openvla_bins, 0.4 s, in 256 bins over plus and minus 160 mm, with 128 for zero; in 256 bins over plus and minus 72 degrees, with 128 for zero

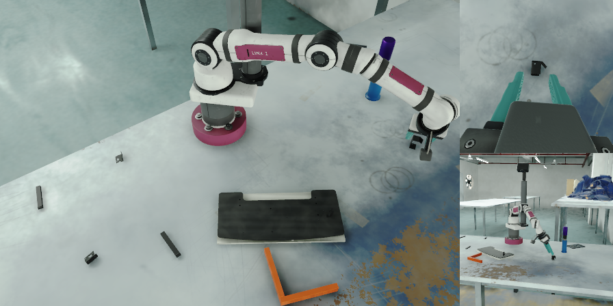R 519 -41 1045, 26 20 94, 91 28 -31, 39. Camera 857, -6 -65 -76

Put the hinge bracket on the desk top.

132 131 143 128 128 128 78
